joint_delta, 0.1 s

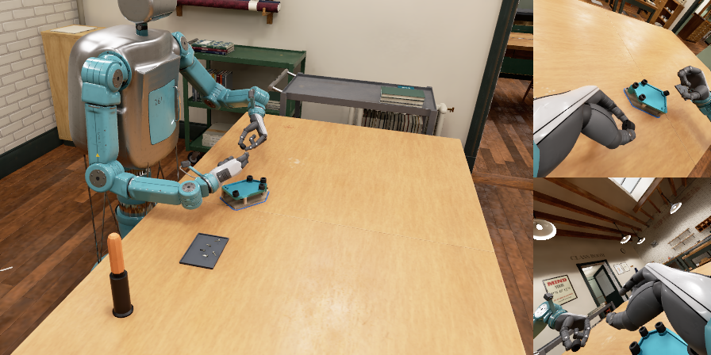R joints 5 12 -3 95 120 -54 -30, 451 -99 155, 0 100 0, 91 0 42, 25, tips 15 19 124, 15 74 125, 6 43 74. L joints 28 36 -27 110 74 -72 54, 416 89 115, -46 -74 -49, -85 21 48, 8, tips 16 -29 124, 16 -60 126, 7 -45 63. Torso joints 279. Base. Camera 869 -1420 783, -21 87 -45, 97 26 4

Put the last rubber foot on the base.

R500500500500500500500499t500500500i500500500m500500500 L495471501499483507592492t501489497i501511497m500500500
